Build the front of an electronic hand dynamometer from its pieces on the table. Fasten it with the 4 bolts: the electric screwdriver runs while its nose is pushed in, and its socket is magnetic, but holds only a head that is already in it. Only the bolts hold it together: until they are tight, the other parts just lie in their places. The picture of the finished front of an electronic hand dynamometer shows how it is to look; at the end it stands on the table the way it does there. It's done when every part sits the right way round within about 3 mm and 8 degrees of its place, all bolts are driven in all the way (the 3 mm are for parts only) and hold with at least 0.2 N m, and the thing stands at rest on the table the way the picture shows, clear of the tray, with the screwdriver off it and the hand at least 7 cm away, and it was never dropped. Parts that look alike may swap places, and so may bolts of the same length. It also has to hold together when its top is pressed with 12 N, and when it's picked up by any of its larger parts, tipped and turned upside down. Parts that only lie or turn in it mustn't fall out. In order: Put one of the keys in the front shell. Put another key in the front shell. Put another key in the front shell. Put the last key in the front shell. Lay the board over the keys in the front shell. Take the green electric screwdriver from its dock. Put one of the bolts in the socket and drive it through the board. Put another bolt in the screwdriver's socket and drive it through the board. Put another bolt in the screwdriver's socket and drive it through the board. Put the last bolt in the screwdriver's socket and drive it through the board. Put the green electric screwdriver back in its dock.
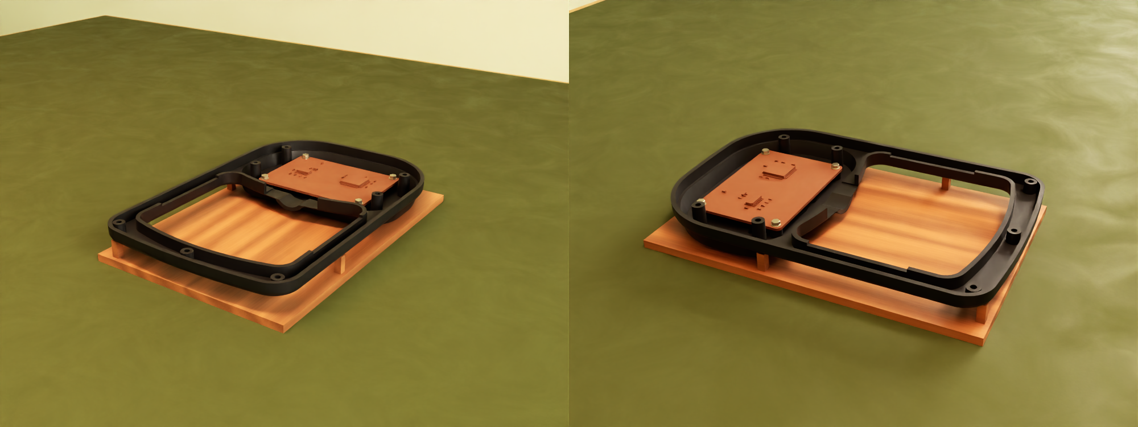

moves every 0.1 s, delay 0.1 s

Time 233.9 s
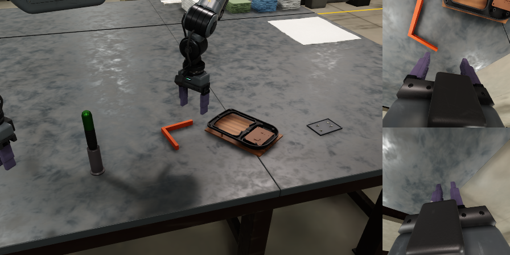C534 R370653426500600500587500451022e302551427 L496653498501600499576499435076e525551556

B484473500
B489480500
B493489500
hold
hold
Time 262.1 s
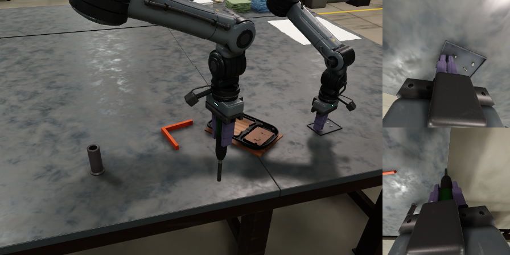C534 R518638432500600500551500414031e461537399 L623692524497600504579499561006e579580560

L503502498
L502502499
L501502499
L500502499
L500502500
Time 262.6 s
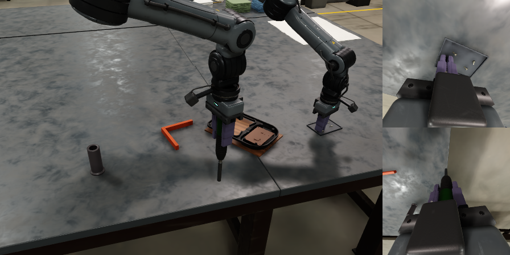C534 R518638432500600500551500414031e461537399 L624693524497600504579499561006e576581555

hold
L500502500500500499494
hold
hold
L500501500500500500500
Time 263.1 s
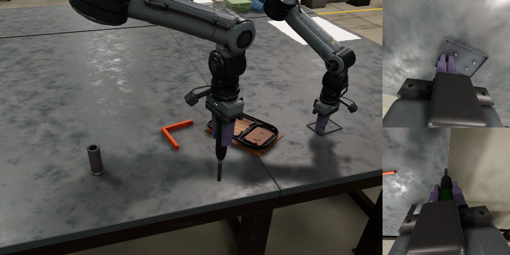C534 R518638432500600500551500414031e461537399 L624693524498600504580499561007e577581556

hold
hold
hold
hold
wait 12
R503499504 L499497501
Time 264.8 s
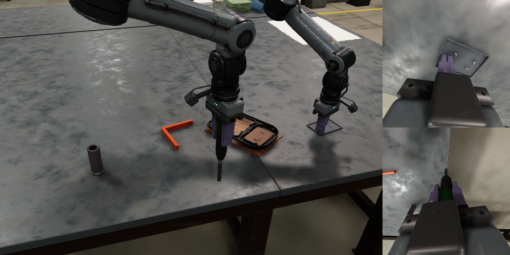C534 R518638432500600500551500414031e461537399 L624693523498600504580499560002e577581556

R509499511501500500500 L499488502
R517498522503500499500 L498481502498502500500
R525497531504500498500 L496477501494505499500
R528497537504500499500 L491480500490508499500e517491557
R530497539505500499500e538500512 L488488500487510498500
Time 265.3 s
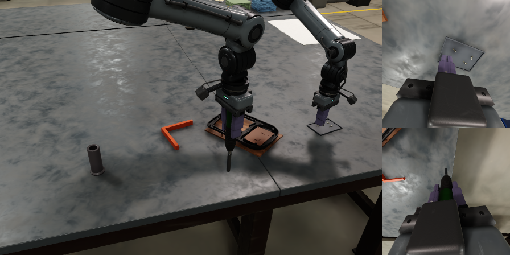C534 R529637445501600505551504414031e474538402 L622684524499600496584503555002e587575578

R531497539505500498500 L486494500486512498500e503499550
R532497538504500498500e535502516 L485495499485512498500
R530498539504500498500 L484496501486512498500e499502544
R532495540505500498500 L485493501486512498500
R532496539505500498500 L487493499485512498500
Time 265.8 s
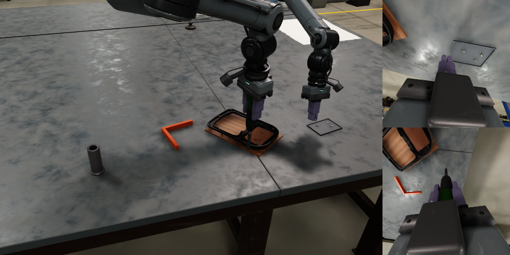C534 R547636466505599514551509414031e494538411 L614680524500596471594510533002e588574602

R530498539505500499500 L485496501486512498500
R530497541505500498500 L485494502486511498500
R531498540505500498500 L485495502486511498500
R531498539504500498500 L485496502485512498500
R531496539504500498500e526503527 L484497502485512498500
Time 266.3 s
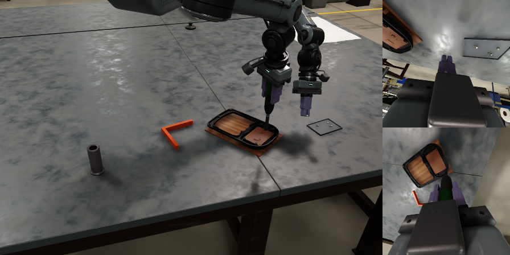C534 R564635488507597522551515416031e510543423 L606678525494585447599512508002e584574617

R531496538505500498500 L484498502486511497500e492502516
R531496537505500498500 L483499502486512497500
R531497538505500498500 L484499502486512498500
R530499538504500498500 L483502504486512498500
R523502530503500499500 L484502504486511498500
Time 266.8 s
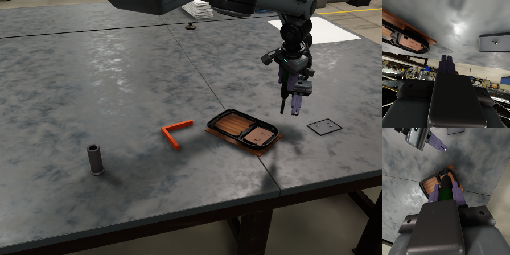C534 R581634509510595530552521417031e523546440 L596677526483568429598507482002e580576624

R513506518502500499500 L485501503486511498500
R505507507 L486501502489510498500
L490501501492507499500
L495500501495503499500
hold
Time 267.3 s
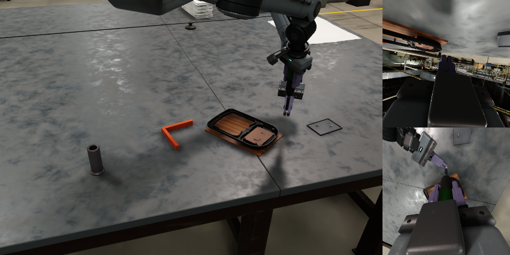C534 R585637514511594532552522418031e525548444 L590678528473555421595499467002e578579625

R500499500
L500500499
hold
hold
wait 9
R501502502
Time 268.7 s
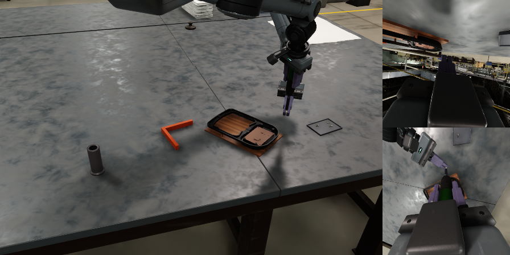C534 R585637514511594532552522418031e525548444 L590678528473555421595499467002e578579625

R502505503
R502505503
R501503501
R500503500
R500502501
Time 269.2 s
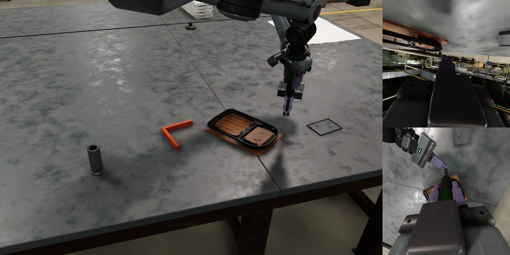C534 R586639515511594532552522418031e526550446 L590678528473555421595499467002e578579625

R501502501
hold
R499501499
R499501498 L500499500
R499501498
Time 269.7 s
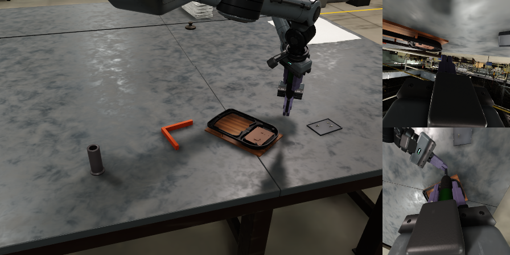C534 R585640515512594533552522418031e525551445 L590678528473555421595499467002e578579625

R500501498
R500501498
hold
hold
hold
hold
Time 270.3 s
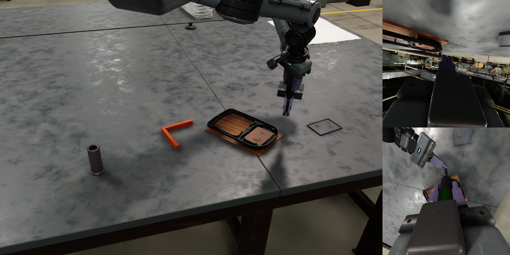C534 R585640515512593533552523418031e525551445 L590678528473556421595499467002e578579625

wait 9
R500501501
R500502502
R500502503499499500500
R500502503499497499500
R500501502498492498500
R500501502498487496500
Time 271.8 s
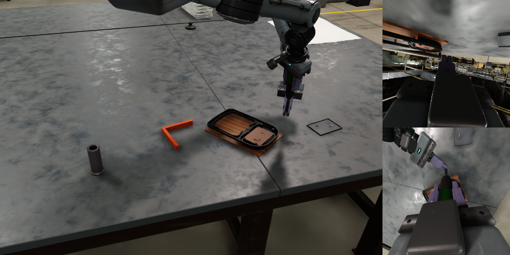C534 R586641515512594533555521419031e526551446 L590678528473556421595499468002e578579625

R499502502498485495500e503492504
R499502502497483494500
R499501502497482494500
R499501502498483495500
R499501501498483495500
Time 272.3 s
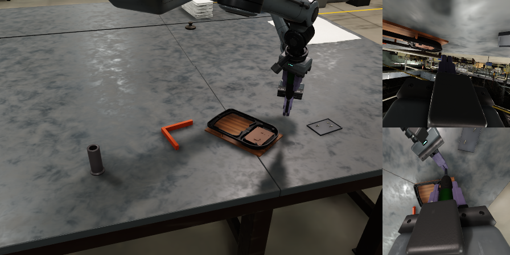C534 R585641516512594532578511439031e526547446 L590678528473556421595499467002e578579624

R499501502497482494500
R499501502497482494500
R500501502498482495500
R500501501498482495500
R499501501497483494500e503490506
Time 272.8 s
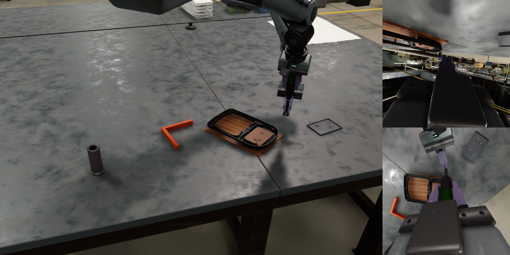C534 R585641515512594532594500467031e527544447 L590678528473556421595499467001e578579624

R499501502497483494500 Le503499499
R499501501497482495500e503492507
R499501502498482495500 Le502502503
R501500501498484495500e503491506
R499502501498488496500 Le501503503
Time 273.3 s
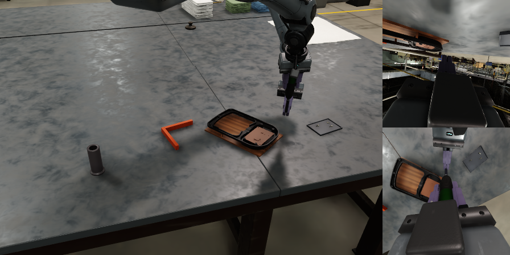C534 R585641516512594532599488499031e528540449 L590678528473556421595499468001e578579624

R500499501498492497500
hold
hold
R500501501500501501500
R499501500501504502500
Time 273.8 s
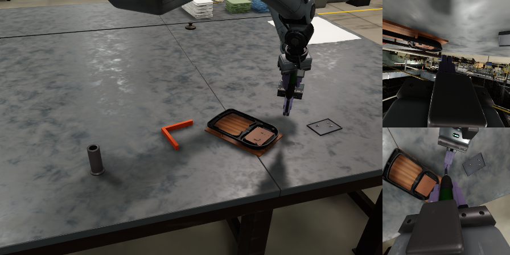C534 R585641516512594532598485508031e528539450 L590678528473556421595499467001e578578624

R499501501501507503500
R500501501501508503500
R500501501501506503500
R500501500501504502500
hold
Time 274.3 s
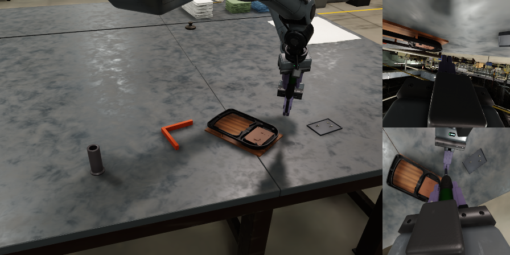C534 R585641516512594532599488497031e528540449 L590678528473556421595499467001e578578624

R500501501500501501500
R500501501
hold
hold
hold
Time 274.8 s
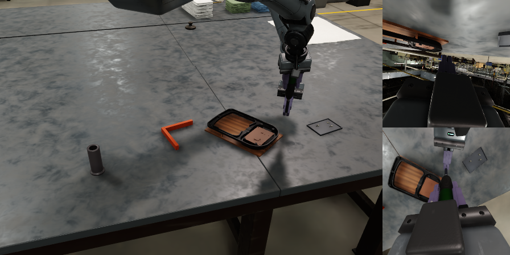C534 R585641516512594532599489495031e528540449 L590678528473556421595499467001e578579624

hold
hold
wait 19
L500499499500500500514
R500501500 L500499499500500500513
R500500500
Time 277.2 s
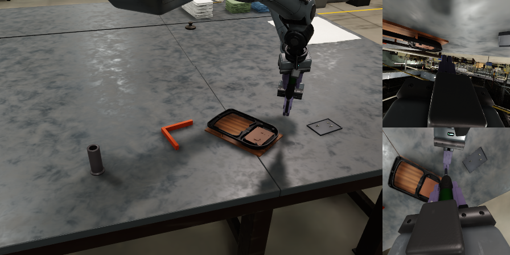C534 R585641516512594532599489495031e528540449 L590678528473556422595499467001e578578624

L501499500
R500500500
hold
hold
hold
